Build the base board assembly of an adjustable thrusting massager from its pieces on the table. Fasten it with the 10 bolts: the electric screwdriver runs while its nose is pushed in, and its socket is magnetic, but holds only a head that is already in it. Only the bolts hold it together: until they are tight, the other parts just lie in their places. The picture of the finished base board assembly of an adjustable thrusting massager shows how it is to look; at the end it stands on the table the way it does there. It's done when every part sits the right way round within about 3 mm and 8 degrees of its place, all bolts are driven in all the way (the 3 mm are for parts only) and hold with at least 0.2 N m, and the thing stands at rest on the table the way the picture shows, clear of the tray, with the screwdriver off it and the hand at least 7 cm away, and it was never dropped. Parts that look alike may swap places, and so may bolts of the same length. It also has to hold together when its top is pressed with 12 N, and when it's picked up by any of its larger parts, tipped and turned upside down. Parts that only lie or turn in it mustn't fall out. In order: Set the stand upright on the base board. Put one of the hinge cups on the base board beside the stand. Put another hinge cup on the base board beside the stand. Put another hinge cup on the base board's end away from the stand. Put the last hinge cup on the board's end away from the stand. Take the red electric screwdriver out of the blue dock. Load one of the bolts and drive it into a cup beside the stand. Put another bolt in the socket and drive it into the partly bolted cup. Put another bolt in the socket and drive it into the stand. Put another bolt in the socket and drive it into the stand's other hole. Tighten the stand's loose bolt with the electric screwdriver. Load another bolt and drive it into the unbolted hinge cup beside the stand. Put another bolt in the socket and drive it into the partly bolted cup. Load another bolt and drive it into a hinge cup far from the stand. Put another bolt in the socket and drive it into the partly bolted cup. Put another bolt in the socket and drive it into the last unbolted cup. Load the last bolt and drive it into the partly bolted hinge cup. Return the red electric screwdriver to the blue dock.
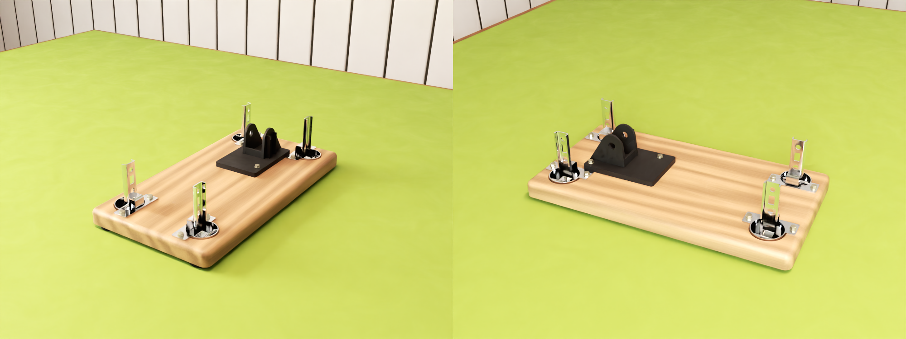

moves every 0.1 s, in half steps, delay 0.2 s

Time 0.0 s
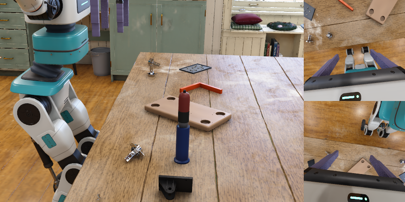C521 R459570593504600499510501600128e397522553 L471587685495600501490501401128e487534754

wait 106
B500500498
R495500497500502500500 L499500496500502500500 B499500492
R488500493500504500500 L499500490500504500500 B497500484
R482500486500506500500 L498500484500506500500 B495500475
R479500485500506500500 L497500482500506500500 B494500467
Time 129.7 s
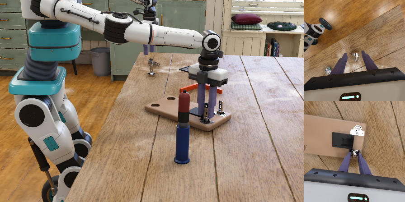C521 R547640580498600500575501434030e474564572 L496638776504600497545501589058e430550802

R500456500 L502544506500508500500
R500460500 L502544504
R500472500500502502500 L502536502500502500500
R500486500 L502524502
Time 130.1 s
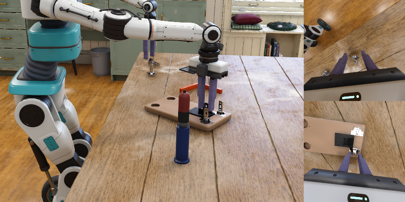C521 R547633580499600500575501434030e474561570 L497646777503600497549501587058e431552802

L502514500500502498500
R500500500 L502506500
hold
hold
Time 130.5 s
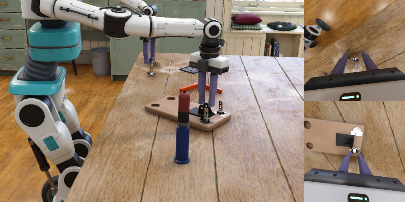C521 R547630580498600500574501433030e474559570 L497650777504600497550501587058e433554801

L498500500500500500460
L498500500500500500460
L500500500500500500460
hold
hold
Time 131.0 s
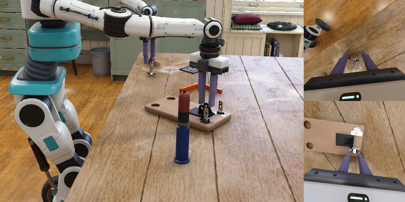C521 R547630580498600500574501433030e474559570 L497651777504600497550500587058e433554801

L500500500500500500461
hold
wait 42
R496496506502494500514 L500496500
R491490519506484500500 L500486500
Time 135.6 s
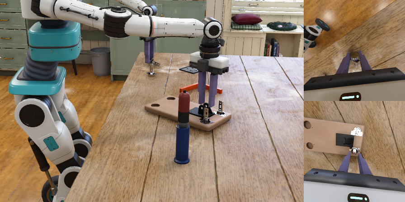C521 R547630580498600500574501433030e474559570 L497651777504600497550501587034e433554801

R483480541512472497500 L500472496498500500500
R471468564518456497500 L501460488496502500500
R462458583522442496500 L504456468490508499500
R461454591525438492500 L508460441484514499500
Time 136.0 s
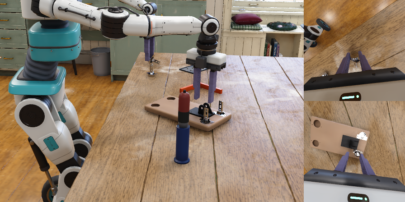C521 R544627586499600506584504447044e472559568 L497646776504600496550501587034e432554801

R461454593527436490500 L514466419478520498500
R461454593527436488500 L517472404473522494500e517494493
R459454595529438484500e489500487 L520472398471522492500
R457454594529438480500 L522468396471524492500
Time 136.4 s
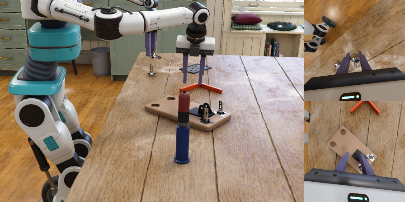C521 R536617605499597524600503493044e468559562 L499638762505598482560512579034e432552801

R459454591528440478500 L518472396471524490500
R461456591530442476500 L516478396471522490500
R463458589528446474500 L516480396469522488500
R466468581524454474500 L518482396469520486500
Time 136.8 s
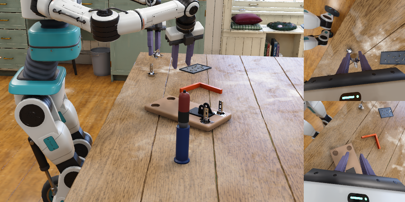C521 R528608626499590543591483538044e466559559 L503631739506592460574523563034e437552799

R473484568521466480500 L520484396471520484500
R484504549513480489500 L520484396471520484500
R492514533506490496500 L520486396471520482500
R495516518 L520488394472518480500e530530472
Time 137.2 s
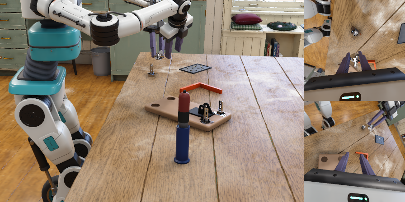C521 R522603642498582557570461559044e465563560 L507627716506580440586527544034e443557795

R499512508 L520488394472516480500
L520488396470516480500
L520490396470516478500
L518494398472514478500
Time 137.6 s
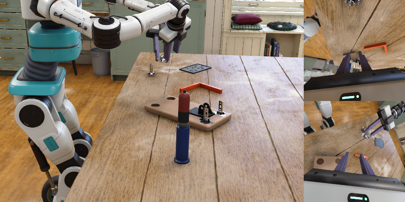C521 R521606646498582558568459561044e466565561 L511625692506563423594521525034e450564788

R500500500 L518496400472512478500
L519496404472510478500
L514498423478508480500
L508500447485504485500
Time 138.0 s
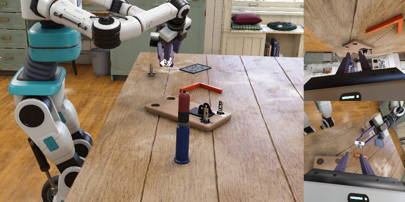C521 R521606646498582558568459561044e466565561 L516624670506544410599509511034e456576777

L504500472491502493500
hold
hold
hold
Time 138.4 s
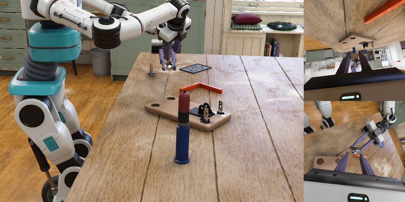C521 R521606646498582558568459561044e466565562 L517624659506534406600501507034e457585768

L500500500
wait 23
R498506504500502500500
R499512508e498498496
R497520516502502498500 Le502496502
R498526522502504498500
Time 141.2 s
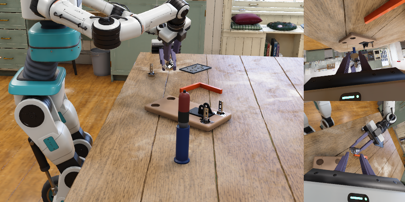C521 R521607647498582558569459560044e466566561 L517624659506534406600501507034e457585768

R498528522
R497526518
R499518514
R501510508
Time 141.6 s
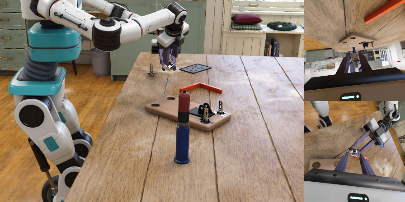C521 R521612651500581558569458558044e466567562 L517624660506534406600501507034e457584768

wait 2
R500500500500500500460
R500500500500500500460
R500500500500500500460
hold
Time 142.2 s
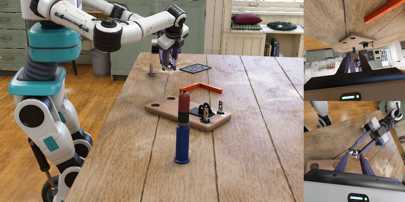C521 R521614653500581558569458558044e467568563 L517624660506534406600501507034e457584768

R500500500500500500477
hold
hold
hold
hold
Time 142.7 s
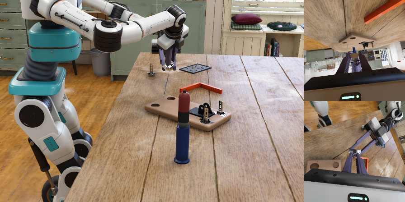C521 R521614652500581558569458559015e467568563 L517624660506535406600501507034e458584768

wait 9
L500500500498500500522
hold
L500500500500500500500
hold
hold
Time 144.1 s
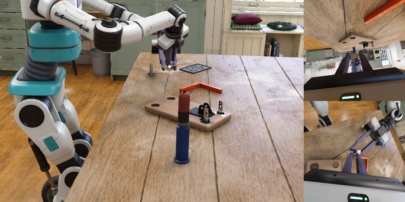C521 R521614653500581558569458559015e467568563 L517624660506534406600500507049e457585768

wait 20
R500496498 L500500504
R501490492 L499496512
R498486480496506504500 L498490522
R494488468491518511500 L495484535504500500500
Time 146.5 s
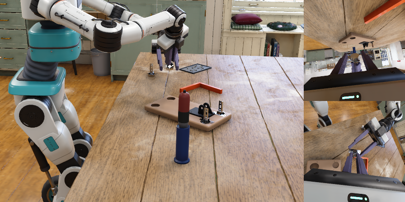C521 R521614652500581558569458559015e467568563 L517624660506534406600500507056e457584769

R489494459483532519500 L495476540514500501500
R482506451476546528500 L497468534528500504500
R478516446470558532500 L498462526546502504500
R476520444468564533500 L498456520565502505500
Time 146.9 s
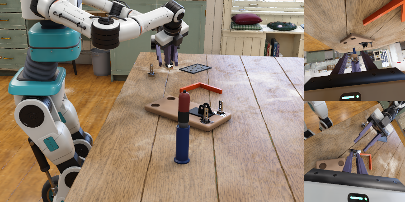C521 R519611646501585552580468550015e465565560 L517620667506539408600500507056e456580774

R476520444468568529500 L497450518575500506500
R474518444468570525500 L500448520579500506500
R474516444467572519500 L500446520579500506500e543370386
R476518444467572515500 L499444518575500506500
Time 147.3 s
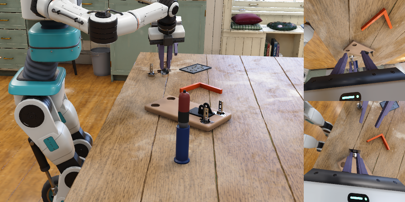C521 R512615634499595531600497510015e464560557 L516610672504575434600501507056e466553770

R476522446471568512500 L497448514565500505500
R478524454475562508500e498492498 L497462510544500503500
R481530465480548504500 L496478506526500502500
R488536481488526501500 L498492502
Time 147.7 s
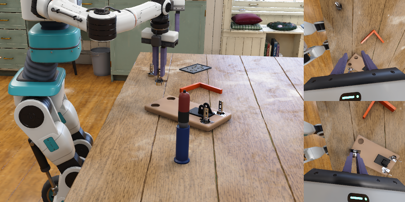C521 R506618622498600508590505456015e463559556 L516598677500599483600501508056e473529745

R493536490494512500500
R498524500 L500500498500500500500
R500514502
hold
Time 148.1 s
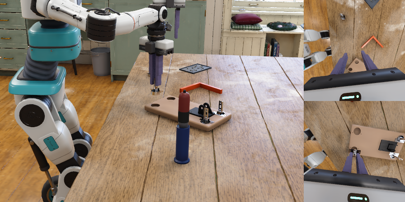C521 R503626618497600498576501435015e463560556 L516595678500600495600501508056e473526738

hold
hold
hold
hold
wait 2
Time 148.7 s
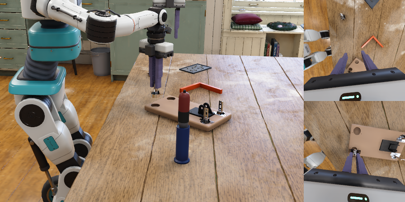C521 R503628618497600498576501435015e463560556 L516595678500600495600501508056e473526737

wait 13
R500504500502500498500
R500508500506500496500
R500514498511502491500
R498522496517502487500
R494526496519500485500 L500500500
R494524496519500485500
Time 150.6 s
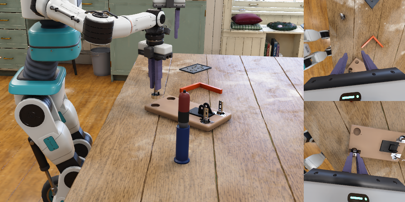C521 R503630618501600502576501435015e460561554 L516595678500600495600501508056e473526737

R496518498515502489500
R498510498509502491500
R500508500504500496500
R500512502
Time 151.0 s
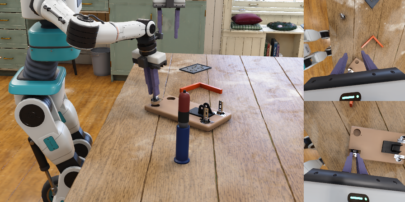C521 R501635617512598515575501434015e449562546 L516595678500600495600501508056e473526737

R500512500
R498508498
R500504498496500502500
R500502500492500507500
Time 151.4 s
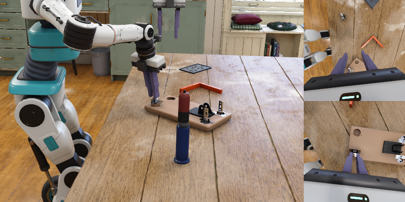C521 R501638617514598517575501434015e448563545 L516595678500600495600501508056e473526737

R502502502489500511500
R504502504487500513500
R502504504485500513500
R502504504485500511500
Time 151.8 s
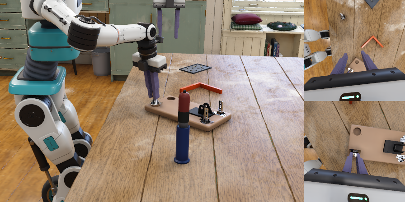C521 R501638617509599512575501434015e452564548 L516595678500600495600501508056e473526737

R502506504485500511500
R502508504489500509500
R502508502494500504500
R500506500
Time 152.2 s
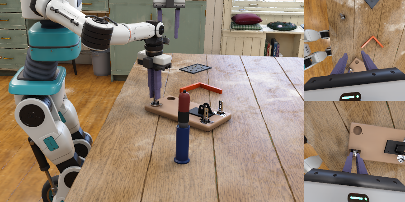C521 R502639618499600500575501434015e461565556 L516595678500600495600501508056e473526737

R500504500500500500500
R500506500
hold
hold
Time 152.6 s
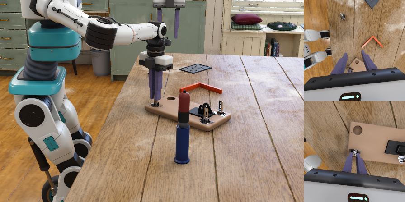C521 R503640618497600498575501434015e462566558 L516595678500600495600501508056e473526737

hold
hold
hold
hold
R500508500500500500515
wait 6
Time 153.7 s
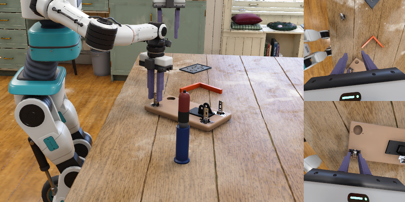C521 R503641618497600498575501434030e462566558 L516595678500600495600501508056e473526737

hold
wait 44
R500494500
R500484500
R500468498
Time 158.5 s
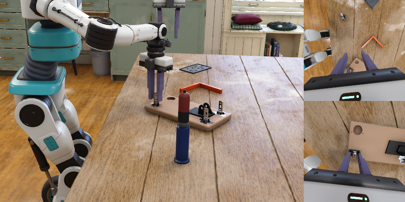C521 R503641618497600498575501434030e462566558 L516595678500600495600501508056e473526737

R500454494
R500450480
R499454458
R499462436
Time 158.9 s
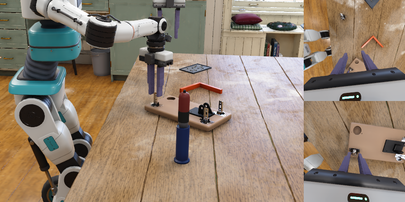C521 R503634618497600498575500434030e462563557 L516595678500600495600501508056e473526737

R500468424
R499476432
R500484452
R500492474
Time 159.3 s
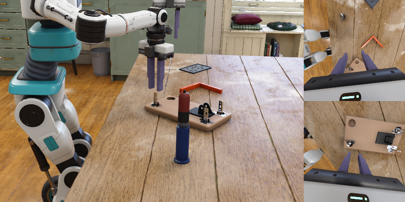C521 R503625605497600498575501434030e455559549 L516595678500600495600501508056e473526737

hold
hold
hold
hold
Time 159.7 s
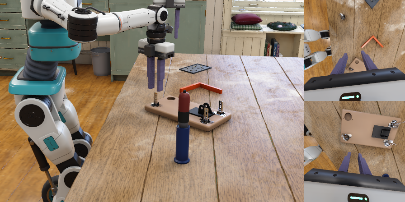C521 R502623598497600498575501434030e451557546 L516595678500600495600501508056e473526737

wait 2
R500500498 L500500498 B503500497
R495500490500502500500 L501500490500502500500 B515500487
R488500477500506500500 L504502476500506500500 B531499473
R481504468500510502500 L504504461500510502500 B544498461
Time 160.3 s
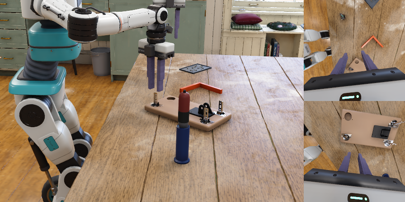C521 R502623598497600498575501434030e451557546 L516595677500600495600501507056e474526737

R478504466500510502500 L503504459500510502500 B549498456
R480500477 L498500472 B547499458
R491498496 L497498494 B537499467
R509500512500498500500 L501500514500496498500 B522499480
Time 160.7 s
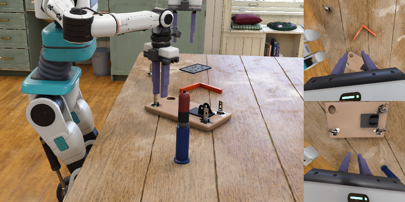C521 R507623581497600498563501422030e448556538 L533595657498600495600501491056e498527721

R522500523500494500500 L504498532500492498500
R527496530500490500500 L502496541499492498500
R524496527500492500500e534498512 L503498536500492500500
R516500514500496500500 L503500520
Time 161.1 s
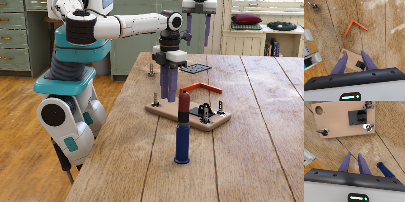C521 R513623575496600499558501419030e452557535 L544595650498600496599501486056e513526716

hold
hold
hold
R501500502
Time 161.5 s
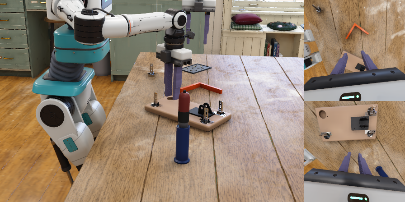C521 R516623579496600499562501421030e457556537 L544595655498600495599501490056e512527721

L501502502
hold
L500500500
hold
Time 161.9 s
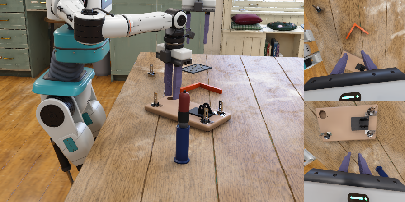C521 R516623579496600499562501421030e457556537 L544595655498600495599501490056e512527721

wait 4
R500496494500502500540 L497500505500496500488
R502486485500506500500 L494500518500488500500
R503470470500512500500 L489502538500476500500
R504452451500518500500 L483506562500462500500
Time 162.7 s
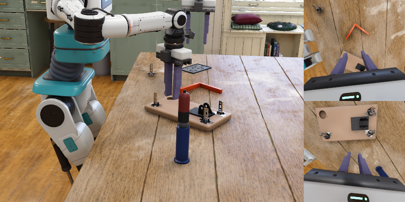C521 R516622578496600499561501421030e456556537 L543595655498600496600501491056e512526722

R505440439500524500500 L478508580500450500500
R507436432500526500500 L472508592501444502500
R508436428500528500500 L469510595501440502500
R509438423498530501500 L468512593501438502500
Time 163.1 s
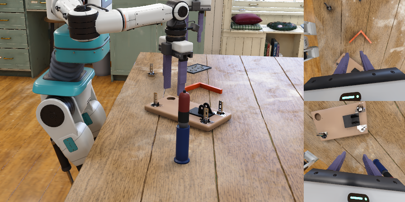C521 R517613569496600499550501413070e453553535 L540596668501600495598500519044e511524736

R508440419498532501500 L468516591501436502500e466490585
R509444417498532501500 L467518589501432502500
R509450415498532501500 L467518587501428502500
R508456413498534501500 L464522586502426501500
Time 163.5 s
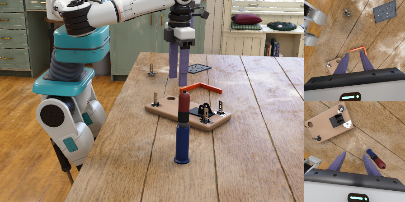C521 R519598552496600501529502404070e450550534 L533599687503600495578501562044e505522757

R508464413498534501500 L463524582502424501500
R507476417498530501500 L460526575501420502500
R507490432498524499500 L456530567500418500500e449510559
R505510457498516499500 L453534558502418499500
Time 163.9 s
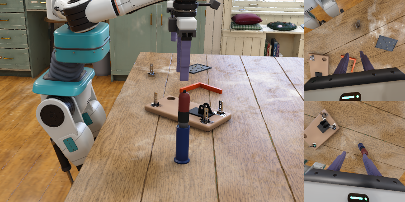C521 R521588534496600502503502400070e452547535 L526604705504600498532501595044e495524774

R505522478 L452534548502418501500
R502524491498502501500 L452536539501418502500
R501516498 L450538532501418502500e466536536
Re493496498 L449540526501418502500
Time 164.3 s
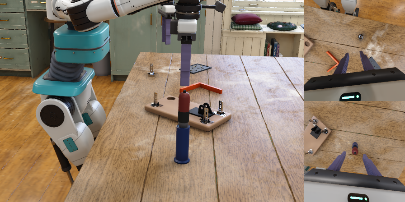C521 R522589523496600502490502400070e454546536 L517611718505600501469501595044e485527787

L451542519502424499500e476532525
R500500500e496496499 L456546514502432499500e480546520
L465546509501446502500
L480542503500468500500
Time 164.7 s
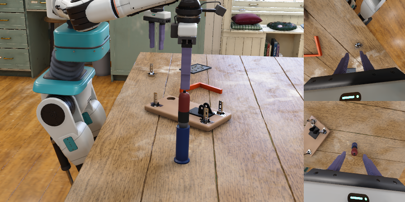C521 R522591523497600502490501401070e454547536 L507620725504600503420501560044e477534794

L492536500500486500500
L499526498
L502516499e506512498
hold
